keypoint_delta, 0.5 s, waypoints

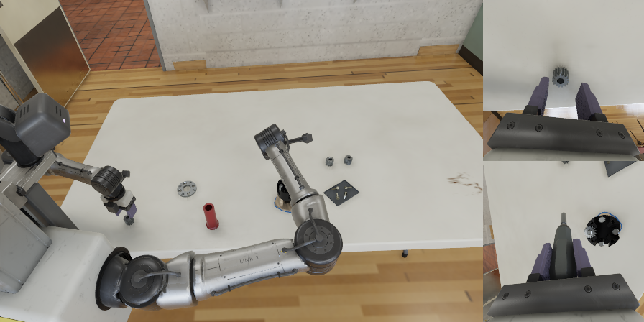R 92 713 715, 25 83 50, 34 40 -85, 32. L -478 872 614, 0 100 0, 97 0 -25, 47. Base. Camera 940, -4 72 69, 100 6 0

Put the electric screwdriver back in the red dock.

R358417468466555401448520432 L500498500500500500500500500
